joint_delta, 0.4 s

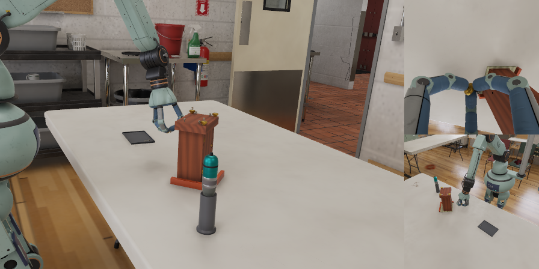R joints 2 42 107 -39 25 105, 509 -85 108, 11 -27 -96, 29 -91 29, 10, tips 0 -14 132, 10 5 132, -11 6 132. Torso joints 321. Base. Camera -50 -1214 494, 50 81 -29, 86 -51 6

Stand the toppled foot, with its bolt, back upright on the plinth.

R476591459484481579490t500504497i498500499m502497498 B500500500
